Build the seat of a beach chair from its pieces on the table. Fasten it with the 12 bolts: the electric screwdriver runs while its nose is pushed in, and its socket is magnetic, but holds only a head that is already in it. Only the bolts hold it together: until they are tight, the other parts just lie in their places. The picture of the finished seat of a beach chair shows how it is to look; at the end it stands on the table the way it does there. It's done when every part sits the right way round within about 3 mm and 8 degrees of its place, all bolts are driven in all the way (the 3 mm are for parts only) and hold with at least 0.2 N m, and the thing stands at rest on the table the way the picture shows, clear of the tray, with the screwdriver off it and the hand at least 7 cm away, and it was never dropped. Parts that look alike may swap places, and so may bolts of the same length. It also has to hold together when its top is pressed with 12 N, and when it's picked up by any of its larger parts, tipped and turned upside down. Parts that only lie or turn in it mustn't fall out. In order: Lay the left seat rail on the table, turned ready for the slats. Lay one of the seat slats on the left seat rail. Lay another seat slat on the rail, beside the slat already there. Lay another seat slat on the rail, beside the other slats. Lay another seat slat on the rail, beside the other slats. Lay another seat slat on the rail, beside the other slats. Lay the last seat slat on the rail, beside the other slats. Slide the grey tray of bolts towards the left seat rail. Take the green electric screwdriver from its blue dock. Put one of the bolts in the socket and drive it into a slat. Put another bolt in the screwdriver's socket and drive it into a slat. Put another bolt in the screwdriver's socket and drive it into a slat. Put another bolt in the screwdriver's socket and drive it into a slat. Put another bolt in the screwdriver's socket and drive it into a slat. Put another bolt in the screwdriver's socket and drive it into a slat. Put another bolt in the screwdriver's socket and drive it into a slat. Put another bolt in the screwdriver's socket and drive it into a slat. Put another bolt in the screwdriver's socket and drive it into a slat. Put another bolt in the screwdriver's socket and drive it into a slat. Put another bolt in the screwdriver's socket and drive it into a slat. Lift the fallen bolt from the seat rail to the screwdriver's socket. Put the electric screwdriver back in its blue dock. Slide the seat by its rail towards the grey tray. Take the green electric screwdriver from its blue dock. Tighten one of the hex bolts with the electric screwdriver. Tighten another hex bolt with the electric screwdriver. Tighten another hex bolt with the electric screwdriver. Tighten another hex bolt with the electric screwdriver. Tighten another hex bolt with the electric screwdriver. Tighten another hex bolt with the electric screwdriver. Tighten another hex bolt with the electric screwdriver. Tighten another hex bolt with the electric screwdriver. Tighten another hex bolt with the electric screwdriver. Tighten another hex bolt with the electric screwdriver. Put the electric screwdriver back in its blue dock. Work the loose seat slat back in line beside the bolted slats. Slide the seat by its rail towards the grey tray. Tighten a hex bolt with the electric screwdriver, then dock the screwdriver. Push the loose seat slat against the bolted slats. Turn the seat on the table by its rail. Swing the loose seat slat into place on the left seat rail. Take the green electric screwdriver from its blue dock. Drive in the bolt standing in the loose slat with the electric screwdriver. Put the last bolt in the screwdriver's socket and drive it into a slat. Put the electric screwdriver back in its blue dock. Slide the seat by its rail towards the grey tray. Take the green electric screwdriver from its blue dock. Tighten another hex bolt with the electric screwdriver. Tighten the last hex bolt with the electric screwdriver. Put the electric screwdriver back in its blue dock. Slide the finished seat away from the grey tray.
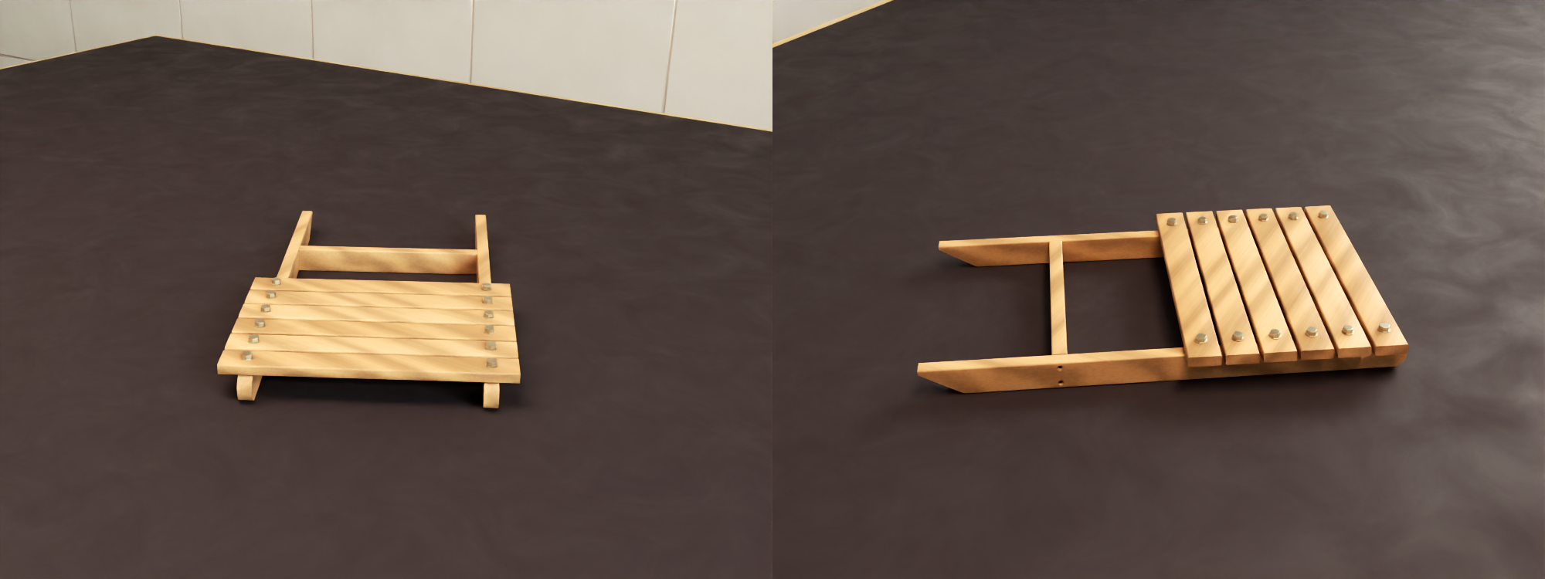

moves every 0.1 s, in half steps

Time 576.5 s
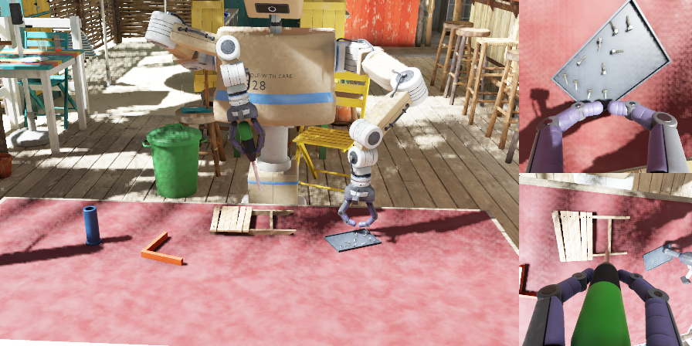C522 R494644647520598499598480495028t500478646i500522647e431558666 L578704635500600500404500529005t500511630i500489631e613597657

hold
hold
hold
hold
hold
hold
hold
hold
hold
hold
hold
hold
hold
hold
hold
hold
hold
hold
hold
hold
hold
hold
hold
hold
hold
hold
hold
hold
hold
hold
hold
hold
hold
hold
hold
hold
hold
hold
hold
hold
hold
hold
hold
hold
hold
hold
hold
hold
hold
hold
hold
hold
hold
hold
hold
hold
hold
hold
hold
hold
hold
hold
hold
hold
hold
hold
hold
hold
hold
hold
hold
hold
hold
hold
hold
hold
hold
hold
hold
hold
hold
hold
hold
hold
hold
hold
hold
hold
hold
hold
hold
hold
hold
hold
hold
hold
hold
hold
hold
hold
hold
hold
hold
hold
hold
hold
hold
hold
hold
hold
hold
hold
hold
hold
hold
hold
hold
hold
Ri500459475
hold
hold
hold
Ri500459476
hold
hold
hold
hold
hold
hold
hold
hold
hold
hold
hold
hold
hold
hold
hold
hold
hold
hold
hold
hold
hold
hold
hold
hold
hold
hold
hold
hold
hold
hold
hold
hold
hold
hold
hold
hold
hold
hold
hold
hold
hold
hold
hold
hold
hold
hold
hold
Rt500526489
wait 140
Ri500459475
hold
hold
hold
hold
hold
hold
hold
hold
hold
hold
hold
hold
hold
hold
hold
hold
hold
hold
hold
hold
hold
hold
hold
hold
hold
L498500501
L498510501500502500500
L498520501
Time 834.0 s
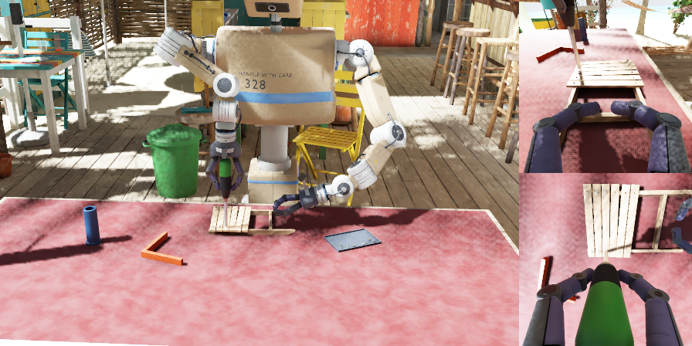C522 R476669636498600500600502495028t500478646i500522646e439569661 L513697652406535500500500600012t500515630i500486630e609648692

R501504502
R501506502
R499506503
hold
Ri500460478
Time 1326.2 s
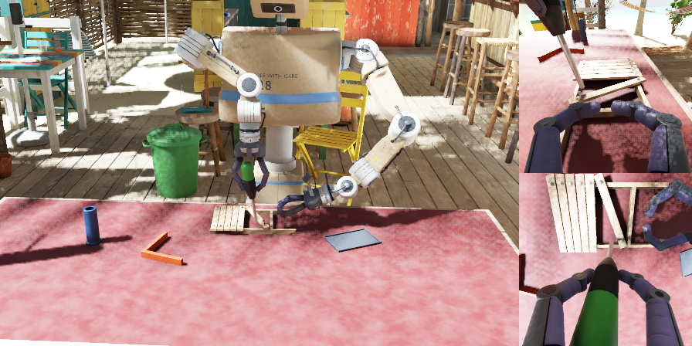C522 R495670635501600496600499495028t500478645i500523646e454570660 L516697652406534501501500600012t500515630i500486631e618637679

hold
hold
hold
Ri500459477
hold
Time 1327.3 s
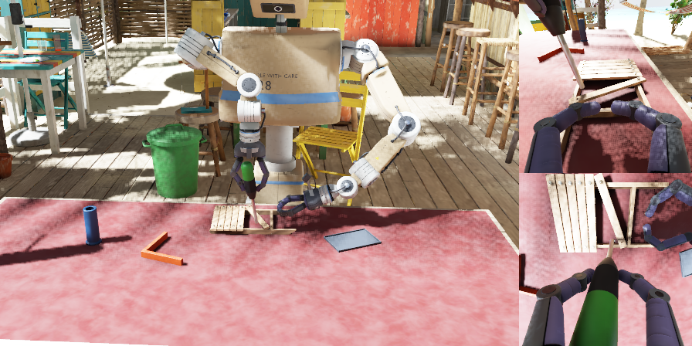C522 R495670635501600496600499495029t500478645i500523646e454570660 L516698652406534501501500600012t500515630i500486631e618637679

hold
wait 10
Ri500459477
R499494503
R499490503
R499486503
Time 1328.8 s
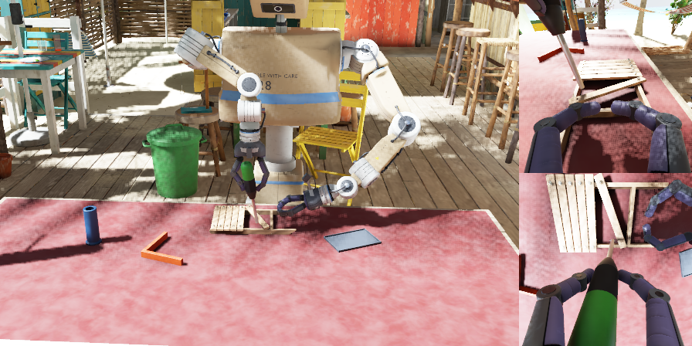C522 R495669635501600496600499495029t500478645i500523646e454570660 L516698652406534501501500600012t500515630i500486631e618637679

R498484501
R497482502
R497480502
R498478501
R499480503
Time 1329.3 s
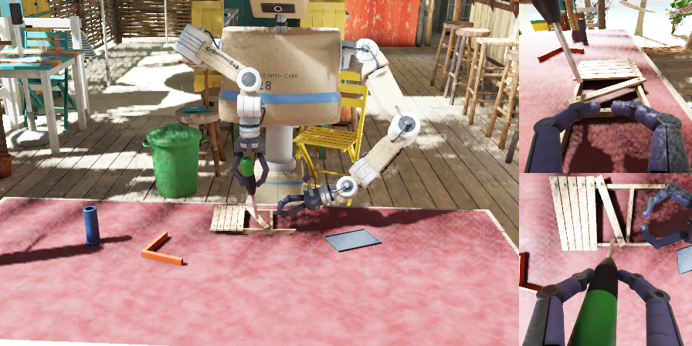C522 R495665635501600496600499495029t500478645i500523646e453567661 L516698652406534501501500600012t500515630i500486631e618637679

R499482503
R499486503i500459476
R499488503
hold
Ri500459477
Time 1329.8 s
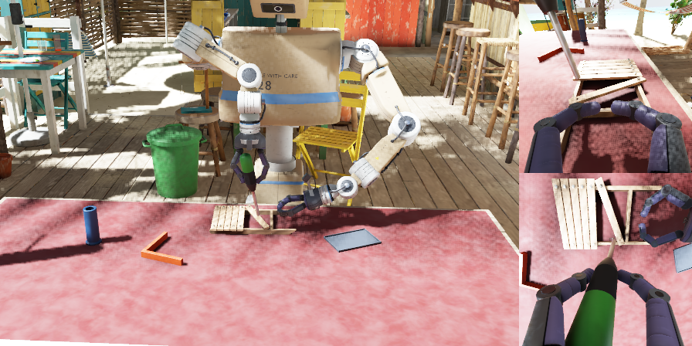C522 R495663635501600496600499495029t500477646i500522646e453566661 L516698652406534501501500600012t500515630i500486631e618637679

hold
Rt500526489i500460478
hold
hold
hold
hold
hold
hold
hold
hold
hold
hold
hold
hold
hold
hold
hold
hold
hold
hold
hold
hold
hold
hold
hold
hold
hold
hold
hold
hold
hold
hold
hold
hold
hold
hold
hold
hold
hold
hold
hold
hold
hold
hold
Ri500460477
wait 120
Rt500525490
hold
hold
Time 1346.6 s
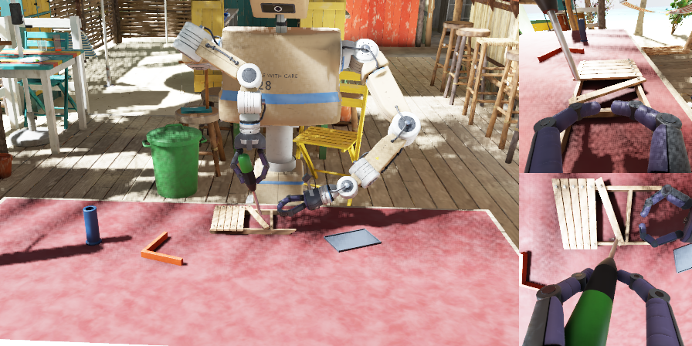C522 R495663635501600496600499495029t500477646i500522645e453566661 L516698652406534501501500600012t500515630i500486631e618637679

Rt500526489
hold
hold
hold
hold
hold
hold
hold
hold
hold
hold
hold
hold
hold
hold
hold
hold
hold
hold
hold
hold
hold
hold
hold
hold
hold
hold
hold
hold
hold
hold
hold
hold
hold
hold
hold
hold
hold
hold
hold
hold
hold
hold
hold
hold
hold
hold
hold
hold
hold
hold
hold
hold
hold
hold
hold
hold
Ri500461478
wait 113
Ri500461479
hold
hold
hold
hold
hold
Rt500527488
hold
hold
hold
hold
hold
hold
hold
hold
hold
hold
hold
hold
hold
hold
hold
hold
hold
hold
R498492504 L499494503
R497474502 L501474502
R494452501e497468511 L506450499499500498500
R486436499498500501500 L520440498492504491500
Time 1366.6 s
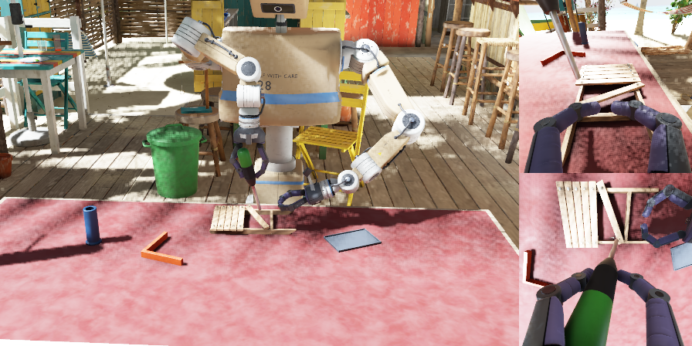C522 R494657635501600496600499495029t500477646i500522645e452562662 L517691652406535501501501600012t500515630i500486631e621635679

R477428497496500505500 L536440498482508481500
R469428495495500507500 L555446496469516467500e550420471
R464430493493500508500 L572450493461524456500
R454438492493500508500 L581458492457530449500
R447446492493500511500 L579468493457536446500
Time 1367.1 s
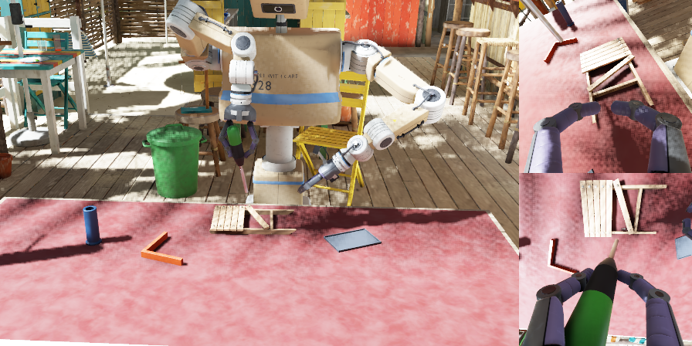C522 R486642632495599491600504495028t500477646i500522645e447551668 L532680650421561501520525595012t500515630i500486631e634615673

R438456489491500512500 L577476493461542444500
R432464486491500512500e479472519 L575478489464546442500
R428476488491500512500 L569482492470548444500
R427480489491500512500 L571482491473550442500
R427488487490500510500 L576484491480552442500e446428455
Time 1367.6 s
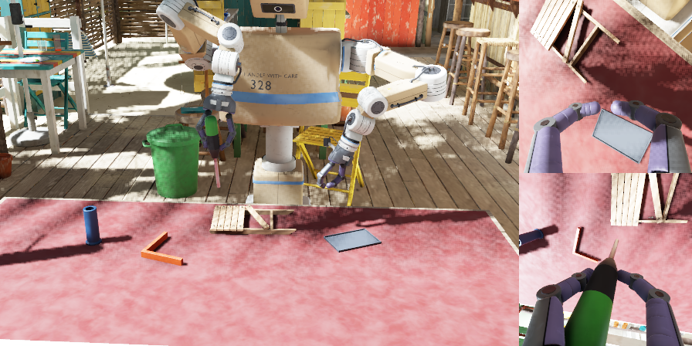C522 R467634628484597482599515494028t500477646i500522645e440544672 L555676647464593500573528563012t500515630i500486631e630596664

R426492485490500510500e473496509 L579482489486552444500
R426496485492500509500 L576482491491544452500
R428492484493502508500 L567480491494536462500
R430502487497500506500 L553492495498524473500e475468489
R430498487498500504500e455518503 L536492495499514482500
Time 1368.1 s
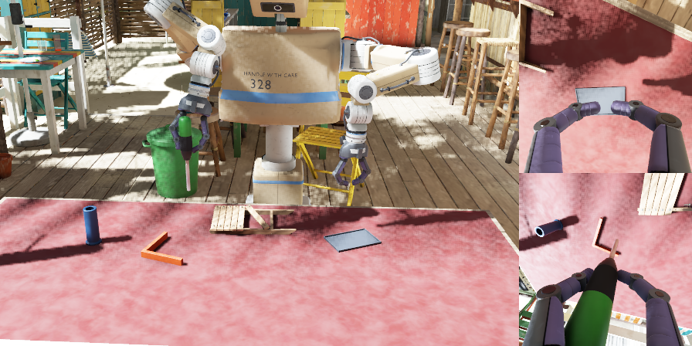C522 R448634623478595477597521493028t500477646i500522645e431543675 L573673645496600500594503534012t500515630i500486631e622582659

R430498487 L520494498
R438504489 L506498503
R455502489
R472508495
R488504500
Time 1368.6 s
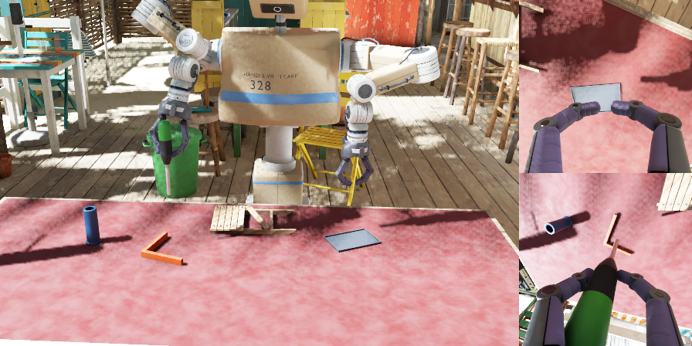C522 R436636620478595477597521493028t500477646i500522645e422548676 L574673644499600500594501533012t500515630i500486631e621581659

hold
hold
hold
hold
hold
R499496503
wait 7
B500496500
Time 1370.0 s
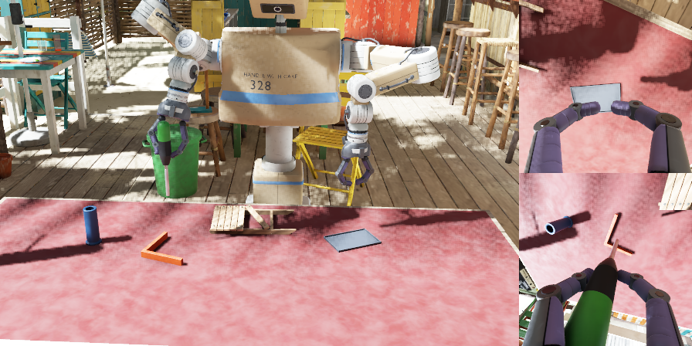C522 R435636620477595477597522493028t500477646i500522645e421548676 L574673644499600500594501533012t500515630i500486631e621581659

B500486500
B500473500
B500461499
B500449499
B501442499
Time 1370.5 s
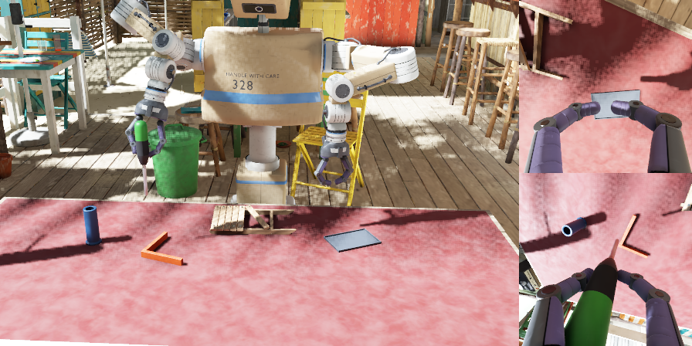C522 R416636621477595477597522493028t500477646i500522645e405548677 L555673645499600500594501533012t500515630i500486631e605581659

B501436499
B500435499
B500438499
B501443499
B501452499
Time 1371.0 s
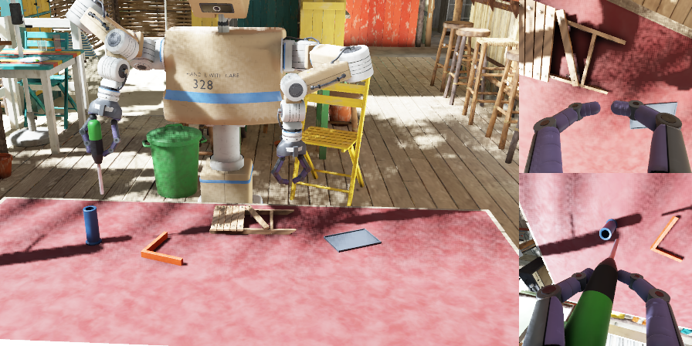C522 R384636623477595477597521492028t500477646i500522645e374548678 L523673646499600500594501533012t500515630i500486631e574581660

B500461499
B500475499
hold
hold
hold
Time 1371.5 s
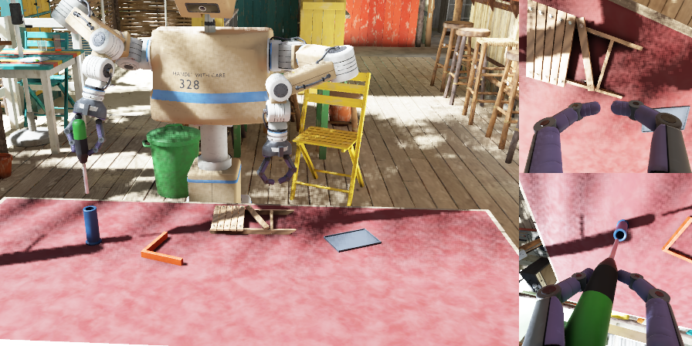C522 R376636623477595477597522492028t500477646i500522645e363548679 L515673646499600500595501533012t500515630i500486631e562581661

hold
hold
hold
hold
hold
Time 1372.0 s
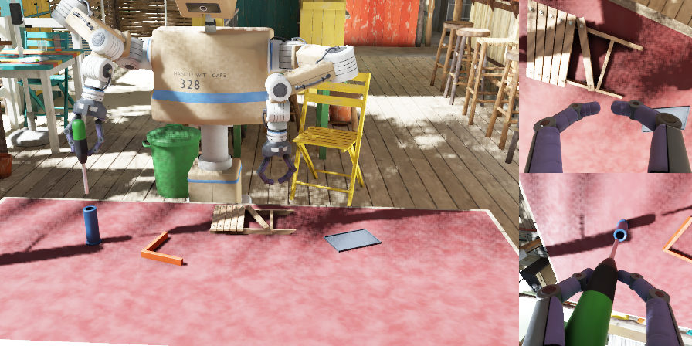C522 R375636623477595477597522492028t500477646i500522645e362548679 L515673647499600500595501533012t500515630i500486631e562581660

hold
hold
hold
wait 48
R502502503
R505520504
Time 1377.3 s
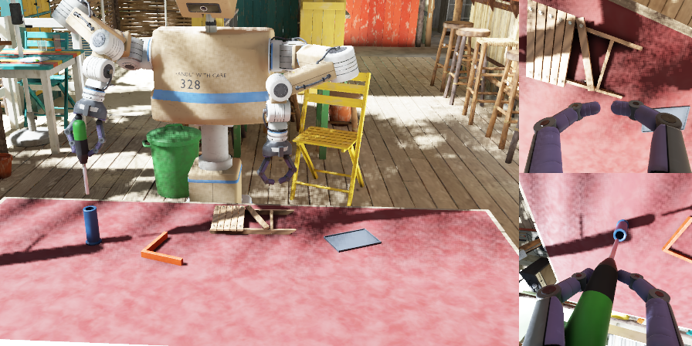C522 R376637623477595477597522492028t500477646i500522645e362548679 L515673647499600500595501533012t500515630i500486631e562581660

R506538503498500501500e497534479
R505546501
R504548502
R502550503
R500550504
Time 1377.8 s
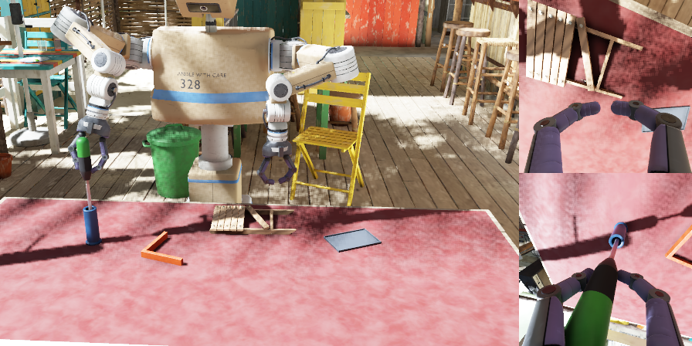C522 R377651623477594476597522492028t500477646i500522645e361557674 L515673647499600500595501533012t500515630i500486631e562581660

R500550504e494548482
R499548503
R499548503e497550483
R503548501
R502548503e498552485
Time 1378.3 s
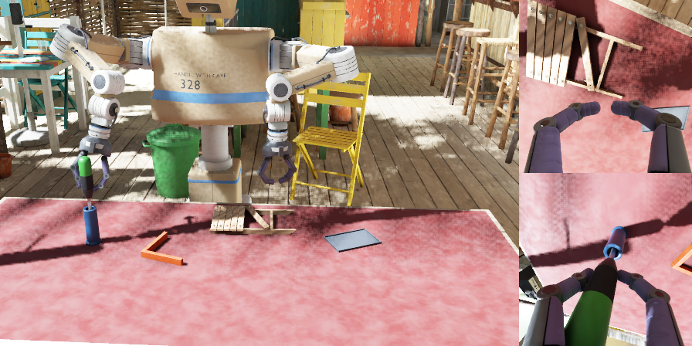C522 R377665623477594477597522492028t500477646i500522645e360568670 L515673647499600500595501533012t500515630i500486631e562581661

R502544503
R500534504
R502522503
R502508503
hold
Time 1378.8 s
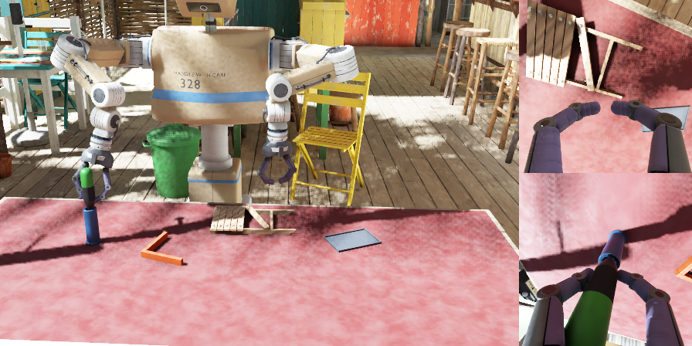C522 R377673623477594476597522492028t500477646i500522645e360576668 L515673647499600500595501533012t500515630i500486631e562581660

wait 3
R499496503
R499500503
R499504503e499516498
R501504502
R500502504
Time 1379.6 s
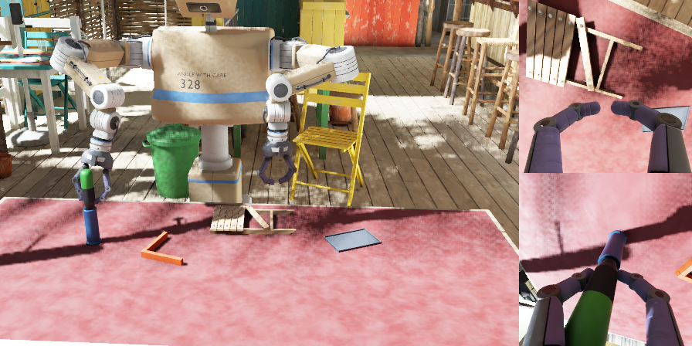C522 R376674623477594476597522492028t500477646i500522645e359578668 L515673647499600500595501533012t500515630i500486631e562581660

R502500503
R501500506
R503500505
hold
hold
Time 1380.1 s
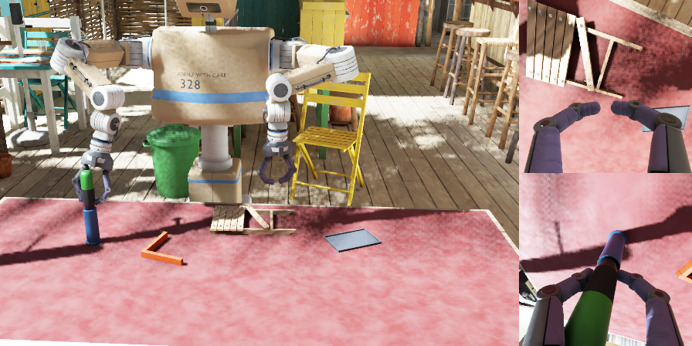C522 R376675623476594476597522492028t500477646i500521645e360578668 L515673646499600500595501533012t500515630i500486631e562581660

hold
Rt500526489i500463481
R500500504t500513496i500481493
Rt500499500i500500501
Rt500498500i500502500
Rt500496500i500504500
R500498504t500489500i500512500
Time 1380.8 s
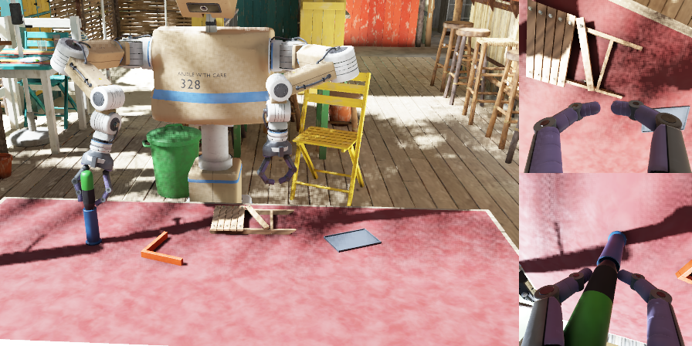C522 R377675623477594476597522492034t500473646i500524646e360578668 L515673647499600500595501533012t500515630i500486631e562581660

Rt500483499i500518500
Rt500487500i500514501
Rt500494500i500507500
Ri500502500
Rt500501500
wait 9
R500488504
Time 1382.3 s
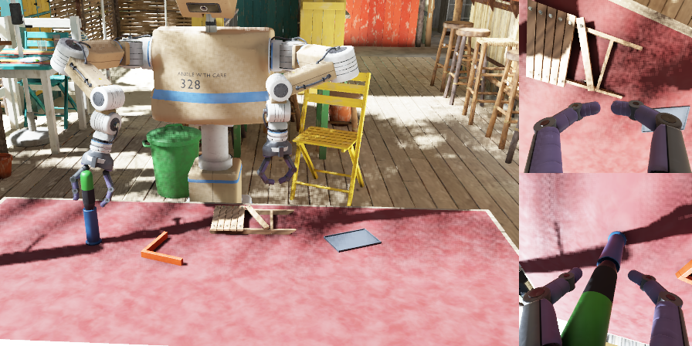C522 R377675623477594476597522492064t500459646i500540646e360578668 L515673647499600500595501533012t500515630i500486631e562581660

R502466503
R502442503
R502426503
R499420503
R500418500
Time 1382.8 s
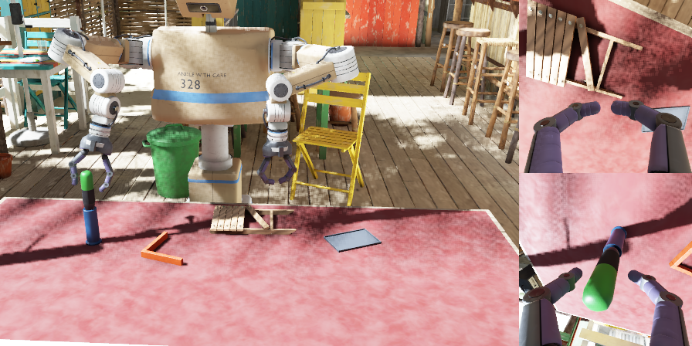C522 R377661624477594476597522492064t500459646i500540646e358570671 L515673647499600500595501533012t500515630i500486631e562581660

R500422500e508448514
R501426502
R499432503e513446515
R499446503e515452514
R499464503
